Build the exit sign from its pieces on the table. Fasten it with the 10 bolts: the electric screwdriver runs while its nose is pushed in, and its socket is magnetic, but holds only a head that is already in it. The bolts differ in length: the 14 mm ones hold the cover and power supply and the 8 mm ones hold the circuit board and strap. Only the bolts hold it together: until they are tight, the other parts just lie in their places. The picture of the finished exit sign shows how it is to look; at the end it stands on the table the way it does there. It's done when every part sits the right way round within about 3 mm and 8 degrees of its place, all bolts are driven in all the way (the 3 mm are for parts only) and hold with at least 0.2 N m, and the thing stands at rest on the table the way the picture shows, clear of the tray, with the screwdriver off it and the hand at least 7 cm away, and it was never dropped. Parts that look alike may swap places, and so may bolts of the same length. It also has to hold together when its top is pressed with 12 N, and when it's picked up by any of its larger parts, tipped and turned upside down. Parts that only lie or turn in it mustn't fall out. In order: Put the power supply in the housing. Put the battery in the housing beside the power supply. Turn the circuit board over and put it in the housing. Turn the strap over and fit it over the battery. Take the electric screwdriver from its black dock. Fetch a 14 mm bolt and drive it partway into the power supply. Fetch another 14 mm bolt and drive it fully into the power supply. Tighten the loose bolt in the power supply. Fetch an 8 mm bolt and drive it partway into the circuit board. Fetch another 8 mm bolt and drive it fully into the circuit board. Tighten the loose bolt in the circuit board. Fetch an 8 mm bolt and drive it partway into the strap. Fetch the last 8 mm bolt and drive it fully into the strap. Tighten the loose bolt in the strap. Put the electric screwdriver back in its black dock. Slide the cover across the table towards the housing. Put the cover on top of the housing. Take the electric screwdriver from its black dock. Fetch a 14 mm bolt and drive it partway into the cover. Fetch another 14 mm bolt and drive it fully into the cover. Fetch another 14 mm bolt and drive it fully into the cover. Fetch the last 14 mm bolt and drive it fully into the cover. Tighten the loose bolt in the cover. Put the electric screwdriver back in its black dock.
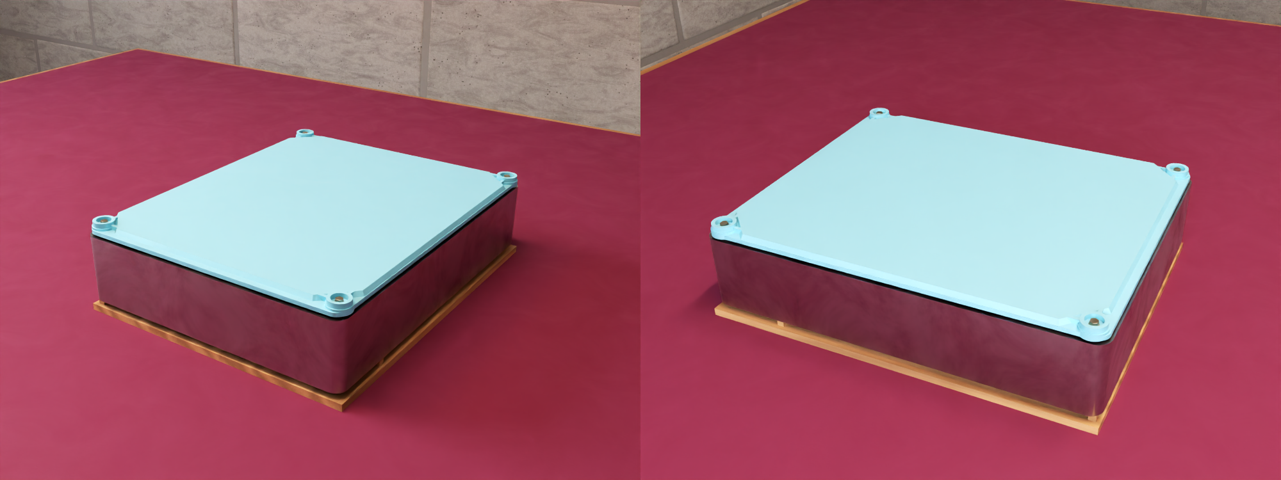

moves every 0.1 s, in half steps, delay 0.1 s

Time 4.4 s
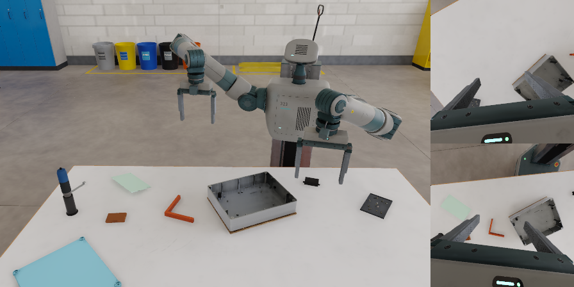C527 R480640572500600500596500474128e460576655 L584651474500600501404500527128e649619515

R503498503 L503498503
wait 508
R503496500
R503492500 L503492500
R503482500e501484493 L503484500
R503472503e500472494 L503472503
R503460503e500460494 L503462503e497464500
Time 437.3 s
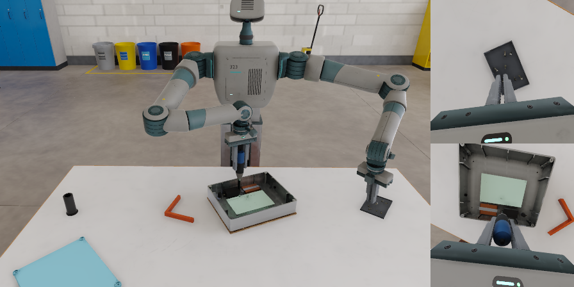C527 R526689553500600500408500462037e443623536 L668719532516598512558500419008e692608588

hold
hold
hold
hold
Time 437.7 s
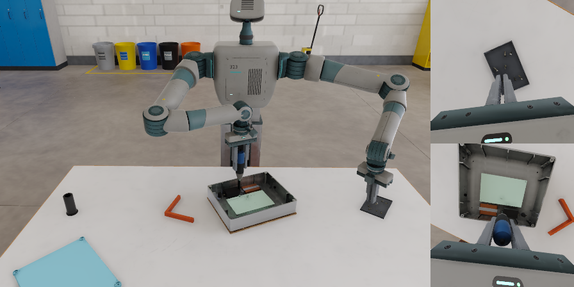C527 R526689553500600500408500462037e443623536 L668719532516598512558500419008e692608588

hold
R497504503
R497506503
hold
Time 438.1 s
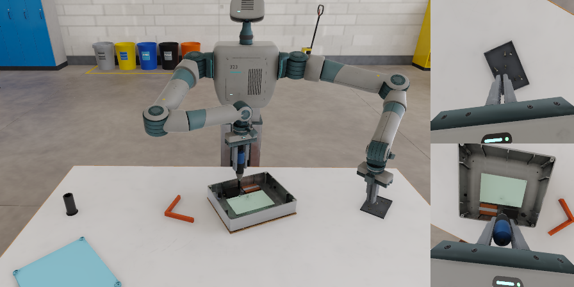C527 R526689553500600500408500462037e443623536 L668719532516598512558500419008e692608588

hold
hold
hold
hold
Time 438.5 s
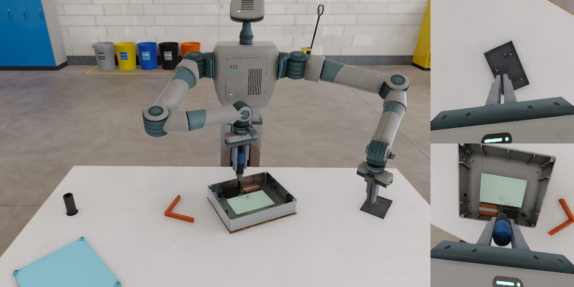C527 R526689553500600500408500462037e443624536 L668719532516598512558500419008e692608588

hold
R499504501
R499506501
hold
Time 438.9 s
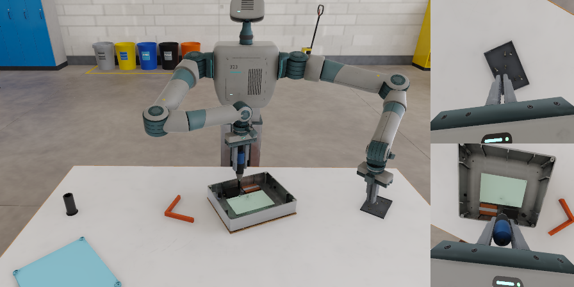C527 R526689553500600500408500462037e443624536 L668719532516598512558500419008e692608588

hold
hold
hold
hold
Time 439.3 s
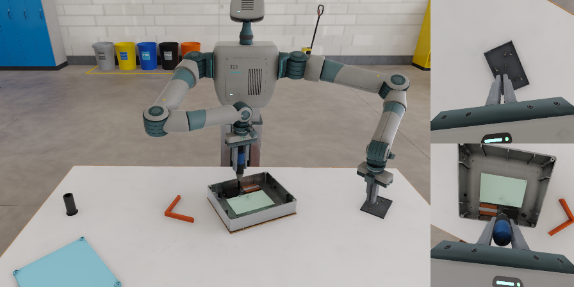C527 R526690553500600500408500462037e443624536 L668719532516598512558500419008e692608588

hold
hold
hold
hold
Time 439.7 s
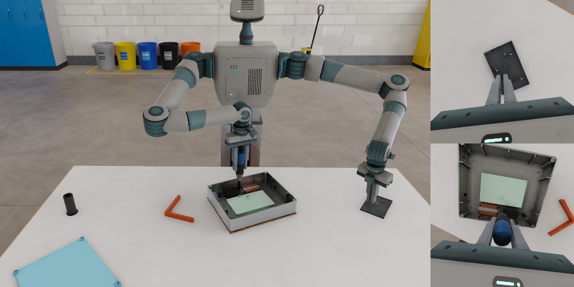C527 R526690553500600500408500461037e443624536 L668719532516598512558500419008e692608588

R497506503
hold
hold
R499504501
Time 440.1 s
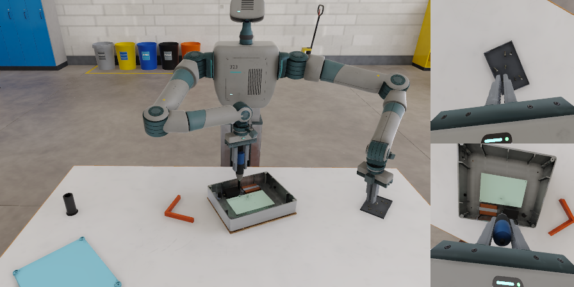C527 R526690553500600500408500462037e443624536 L668719532516598512558500419008e692608588

hold
hold
hold
hold
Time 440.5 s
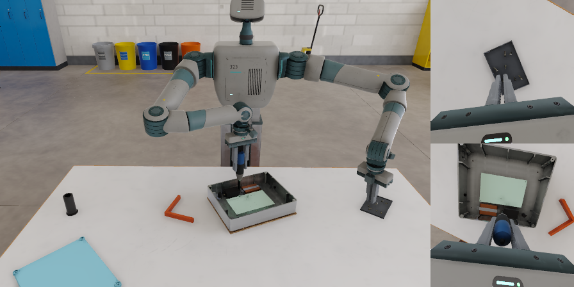C527 R526690553500600500408500462037e443624536 L668719532516598512558500419008e692608588

hold
hold
Re506630551
hold
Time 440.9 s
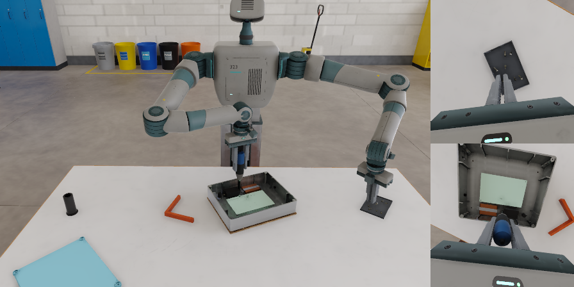C527 R526690553500600500408500461037e443624536 L668719532516598512558500419008e692608588

R497506503
R496504501500502497500
R497500503e496504501
R499496501e497484492
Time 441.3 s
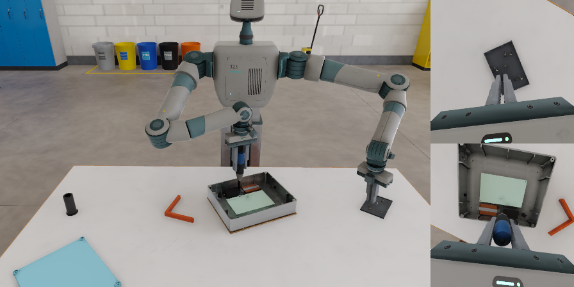C527 R526690553500600500408500462037e444639542 L668719532516598512558500419008e692608588

R499494501e498472487
R497492503e498468487
R499492504e498468487
R499490504e498466487
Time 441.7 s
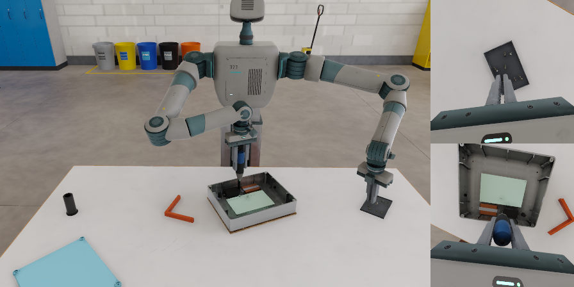C527 R526689553500600500408500462037e443636540 L668719532516598512558500419008e692608588

R499486504e500464486
R499482501
R499478504e503470489
R499478504
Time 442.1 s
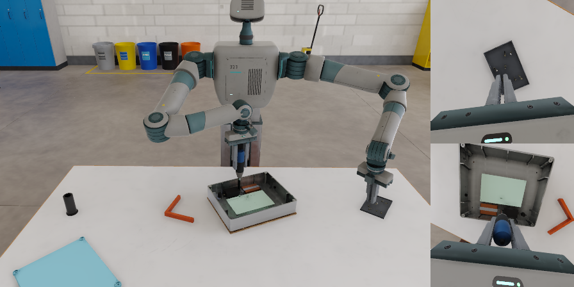C527 R526687553500600500408500462037e443631538 L668719532516598512558500419008e692608588

R497476506
R496474504
R494474506
R496476507
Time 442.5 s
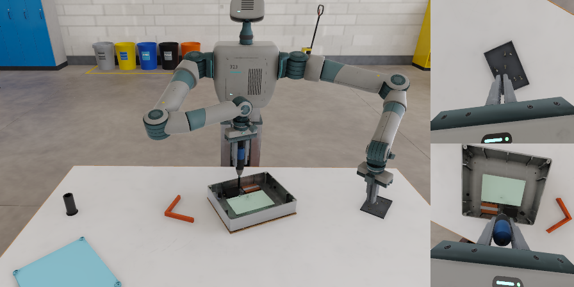C527 R526684554500600500408500462037e443627537 L668719532516598512558500419008e692608588

R496480507e501478493
R493478504e496464490
R483472497e483448492
R465468488
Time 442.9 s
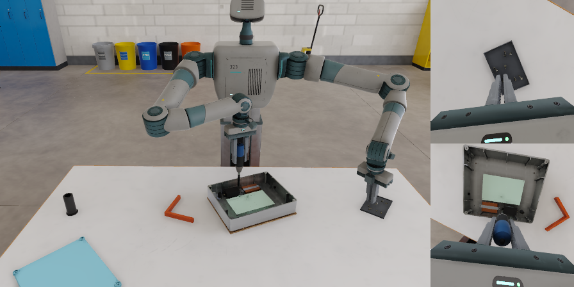C527 R525681554500600500408500462037e443624536 L668719532516598512558500419008e692608588

R436474476
R415486469
R412496470e406482539
R429502475
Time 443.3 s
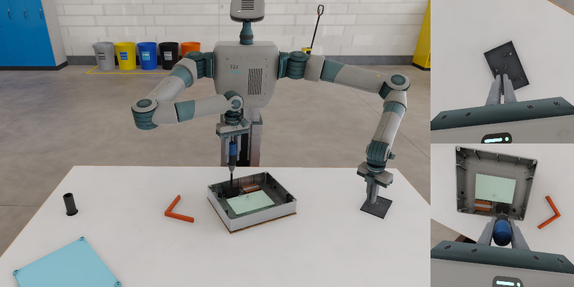C527 R515677550500600500408500462037e433617538 L668719532516598512558500419008e692608588

R459508485
R483512492
R496512499
hold
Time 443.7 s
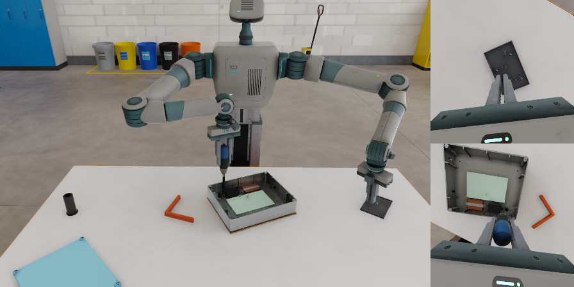C527 R508679547500600500408500462037e424617542 L668719532516598512558500419008e692608588

hold
R497498503
hold
hold
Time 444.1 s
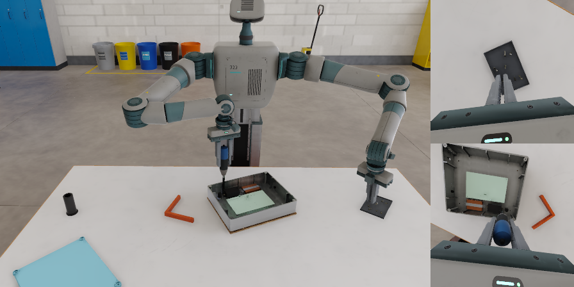C527 R508680547500600500408500462037e423617543 L668719532516598512558500419008e692608588

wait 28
R499498501
R500502500
R501508499
R501512499
R501514499
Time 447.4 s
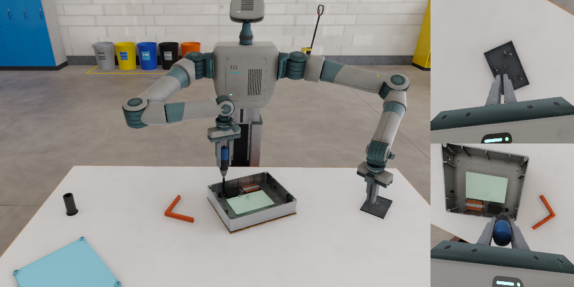C527 R508681547500600500408500462037e424618543 L668719532516598512558500419008e692608588

R501514499
R501512499
R500512500
R499510501
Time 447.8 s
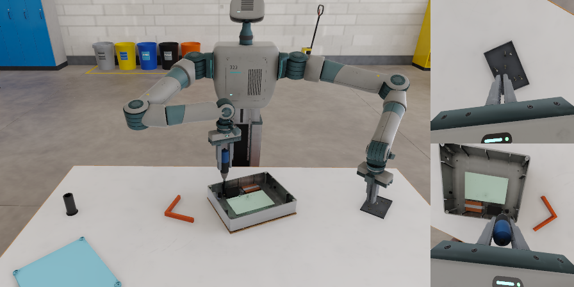C527 R509684546500600500407500462037e424620543 L668719532516598512558500419008e692608588

R497510503
R497508503
R499506501
R499504501
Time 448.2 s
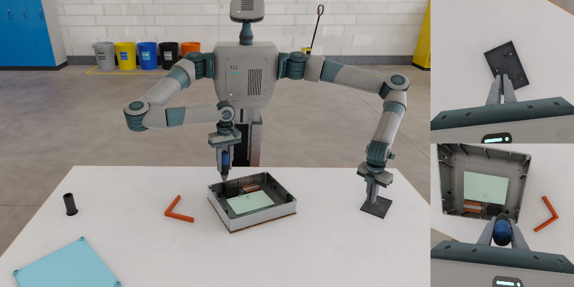C527 R509686546500600500408500462037e424621543 L668719532516598512558500419008e692608588

hold
R500500503
hold
hold
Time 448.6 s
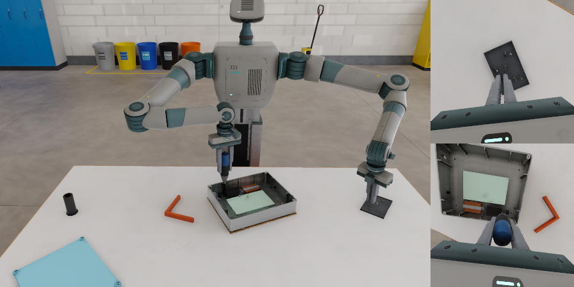C527 R509687546500600500408500462037e424622544 L668719532516598512558500419008e692608588

R499498501
hold
hold
hold
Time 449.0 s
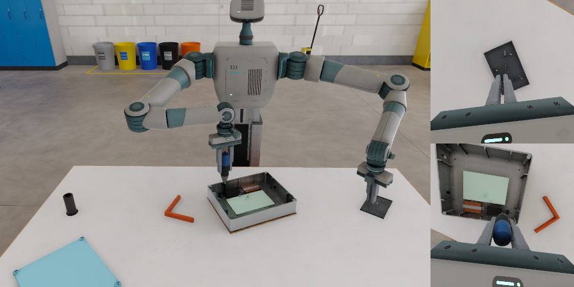C527 R509688546500600500408500462037e424622543 L668719532516598512558500419008e692608588

hold
hold
hold
hold
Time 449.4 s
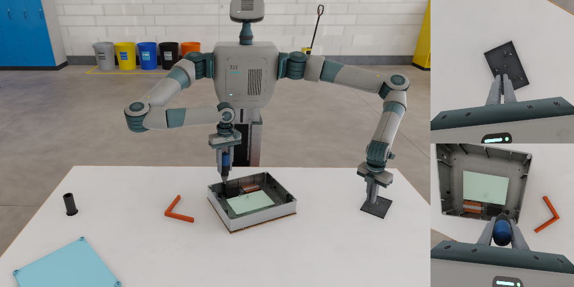C527 R509688546500600500408500462037e424622543 L668719532516598512558500419008e692608588

hold
hold
R497500503
R497502503
